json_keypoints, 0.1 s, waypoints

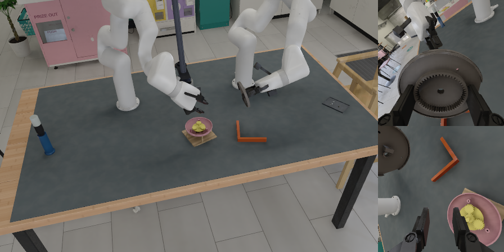R 413 -2 178, 0 70 -72, 59 -58 -56, 36. L 410 219 202, 0 -96 -29, -84 15 -52, 75. Camera 1552 -257 1082, -74 13 -66, 22 97 -6
{"right": {"points": [412.5, -85.8, 264.4, 396.4, 14.1, 194.0, 429.2, -18.6, 162.5]}, "left": {"points": [409.1, 333.3, 236.6, 369.5, 225.9, 177.1, 449.6, 211.2, 226.3]}}

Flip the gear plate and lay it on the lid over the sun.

{"right": {"points": [413.2, -103.3, 251.9, 401.1, 12.6, 211.9, 425.4, -13.3, 168.6]}, "left": {"points": [408.6, 287.5, 215.5, 373.1, 168.3, 187.4, 443.9, 166.7, 235.9]}}
